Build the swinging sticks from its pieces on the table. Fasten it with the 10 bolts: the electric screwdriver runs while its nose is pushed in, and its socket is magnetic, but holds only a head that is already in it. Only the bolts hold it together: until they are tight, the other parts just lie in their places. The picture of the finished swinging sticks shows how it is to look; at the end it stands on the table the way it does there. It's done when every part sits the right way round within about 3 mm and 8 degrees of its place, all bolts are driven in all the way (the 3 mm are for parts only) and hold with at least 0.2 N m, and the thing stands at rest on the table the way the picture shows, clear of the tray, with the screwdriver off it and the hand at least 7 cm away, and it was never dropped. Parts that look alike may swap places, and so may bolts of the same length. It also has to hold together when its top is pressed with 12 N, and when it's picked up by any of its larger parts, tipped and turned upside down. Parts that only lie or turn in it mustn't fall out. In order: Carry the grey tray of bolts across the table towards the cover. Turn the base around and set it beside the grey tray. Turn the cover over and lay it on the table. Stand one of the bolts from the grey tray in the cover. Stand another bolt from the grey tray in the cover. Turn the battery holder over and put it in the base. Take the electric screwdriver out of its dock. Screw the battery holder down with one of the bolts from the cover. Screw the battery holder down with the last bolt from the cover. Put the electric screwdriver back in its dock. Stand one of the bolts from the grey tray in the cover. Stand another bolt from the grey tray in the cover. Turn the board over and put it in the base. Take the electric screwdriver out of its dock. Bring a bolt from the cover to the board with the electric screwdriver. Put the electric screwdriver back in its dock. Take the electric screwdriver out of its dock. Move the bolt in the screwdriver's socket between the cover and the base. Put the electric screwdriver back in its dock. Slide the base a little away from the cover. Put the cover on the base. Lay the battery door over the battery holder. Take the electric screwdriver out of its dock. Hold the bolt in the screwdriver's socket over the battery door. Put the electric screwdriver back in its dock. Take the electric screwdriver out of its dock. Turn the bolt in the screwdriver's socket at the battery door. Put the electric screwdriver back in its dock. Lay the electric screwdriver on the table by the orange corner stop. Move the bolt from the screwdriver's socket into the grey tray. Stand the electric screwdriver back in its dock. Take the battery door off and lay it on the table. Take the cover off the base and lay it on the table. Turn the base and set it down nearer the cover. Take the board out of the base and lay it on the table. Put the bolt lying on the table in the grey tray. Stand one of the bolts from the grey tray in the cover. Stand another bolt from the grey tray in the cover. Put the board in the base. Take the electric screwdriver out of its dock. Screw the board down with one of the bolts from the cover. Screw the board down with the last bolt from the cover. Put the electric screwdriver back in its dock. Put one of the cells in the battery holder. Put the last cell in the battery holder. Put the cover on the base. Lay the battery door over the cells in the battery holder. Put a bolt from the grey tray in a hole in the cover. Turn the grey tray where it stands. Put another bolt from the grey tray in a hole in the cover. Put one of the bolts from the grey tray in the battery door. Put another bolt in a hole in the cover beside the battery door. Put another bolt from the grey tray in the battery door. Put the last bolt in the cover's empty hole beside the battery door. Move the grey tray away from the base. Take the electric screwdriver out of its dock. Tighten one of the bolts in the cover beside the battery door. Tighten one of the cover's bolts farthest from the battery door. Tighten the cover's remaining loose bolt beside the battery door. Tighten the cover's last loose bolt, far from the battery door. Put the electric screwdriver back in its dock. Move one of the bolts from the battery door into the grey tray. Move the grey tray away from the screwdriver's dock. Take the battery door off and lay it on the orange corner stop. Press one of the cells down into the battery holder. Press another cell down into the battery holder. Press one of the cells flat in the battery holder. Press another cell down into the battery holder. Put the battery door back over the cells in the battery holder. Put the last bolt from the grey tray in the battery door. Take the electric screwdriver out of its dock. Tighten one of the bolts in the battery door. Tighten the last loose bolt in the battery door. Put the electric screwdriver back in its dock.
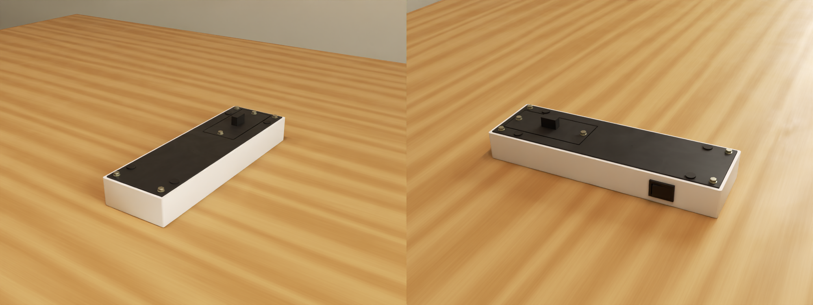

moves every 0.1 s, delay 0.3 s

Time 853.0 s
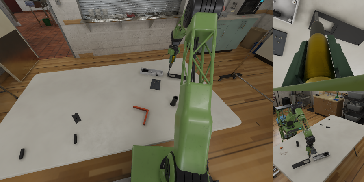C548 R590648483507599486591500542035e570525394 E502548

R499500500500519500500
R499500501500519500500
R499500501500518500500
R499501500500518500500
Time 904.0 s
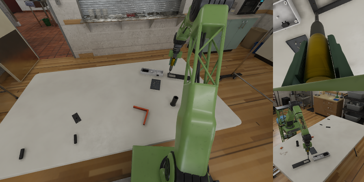C548 R586648469495599485596501473035e572517386 E502548

R501500499500482500500
R501500500500481500500
R501500501500481500500
R501501501500481500500
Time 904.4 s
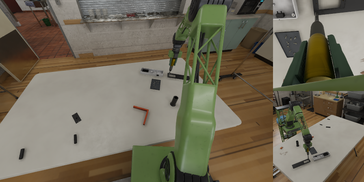C548 R586649469500599484600501501035e571517387 E502548

R501501501500481500500
R501500501500482500500
R500500501501482499500
R500500501501481500500
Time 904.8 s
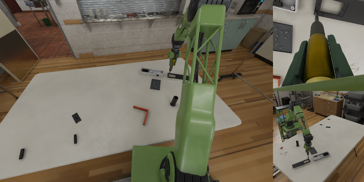C548 R587649469504599485595501531035e570517387 E502548

R501500501500481500500
R501501501500482500500
R501501501500486500500
R501501501500493500500
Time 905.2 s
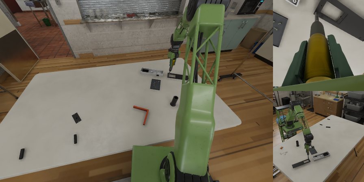C548 R587649470508599487582500557035e569516387 E502548

R500500500
R500498499
R500497500
R500495500
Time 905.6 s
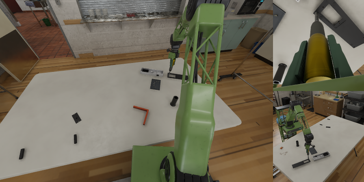C548 R588649470510599489571501570035e568516386 E502548

R499493499
R499492500
R499491501
R498489502
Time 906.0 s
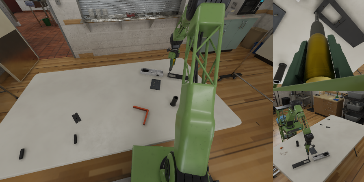C548 R587648470510599489571500570035e568515386 E502548

R497488502
R496490503501500500500
R497494504
R498496502
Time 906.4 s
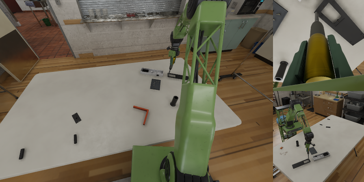C548 R587644470511599489571500570035e567514384 E502548

hold
hold
hold
hold
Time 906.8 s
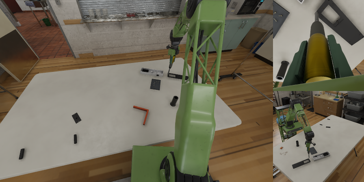C548 R586642471511599490571500570035e566513384 E502548

hold
hold
hold
hold
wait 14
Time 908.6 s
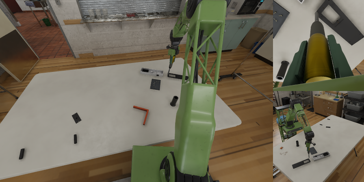C548 R586642471511599490571500570035e566513384 E502548

hold
hold
hold
hold
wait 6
